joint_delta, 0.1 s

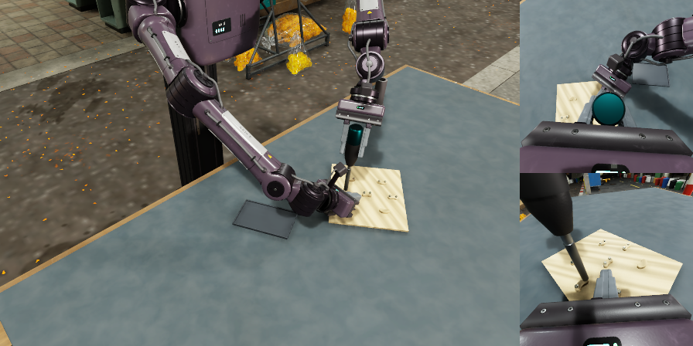R joints 71 16 -122 39 13 51 -102, 650 -13 22, 10 88 -47, 99 -11 1, 0. L joints 99 24 -110 81 -39 12 -89, 620 -20 164, 26 -51 -82, -89 -45 0, 35. Torso joints 687. Base. Camera 1070 -746 772, -57 52 -64, 68 73 -1

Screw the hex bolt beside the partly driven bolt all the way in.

R497496495495495499500500 L506511502513496500502465 B500500500
